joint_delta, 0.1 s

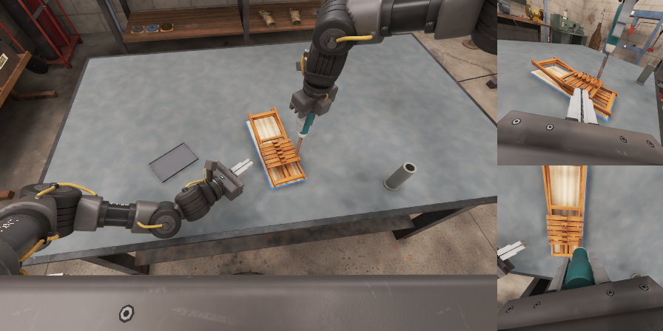R joints 103 17 -119 89 -65 13 -51, 570 -163 194, 1 0 -100, 54 -84 1, 34. L joints 42 28 -105 99 41 -19 -136, 504 2 82, 69 -70 -18, -71 -71 0, 2. Torso joints 770. Base. Head 0 58. Camera 119 0 692, 53 0 -85, 0 -100 0

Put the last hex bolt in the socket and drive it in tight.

R510501505507493506504466 L500500500500501500499498 B500500500
